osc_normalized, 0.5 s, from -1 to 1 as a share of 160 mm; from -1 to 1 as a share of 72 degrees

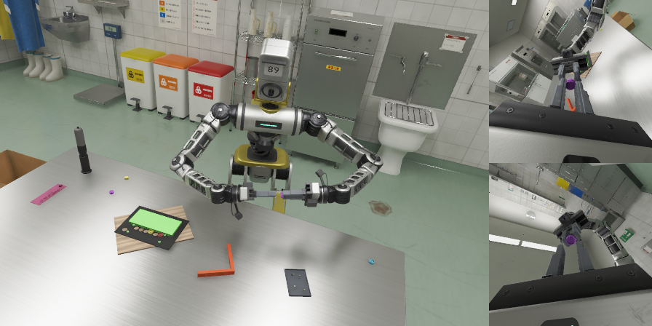R 459 29 222, 0 99 14, -77 9 -63, 23. L 459 77 224, 0 -99 -14, -45 13 -88, 17. Base. Camera 1471 -89 986, -85 0 -53, -6 99 9

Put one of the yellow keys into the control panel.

[-0.004, 0.064, -0.003, 0.000, 0.000, 0.000, 0.78, 0.000, 0.000, 0.000, 0.000, 0.000, 0.000, 0.84, 0.000, 0.000, 0.000]
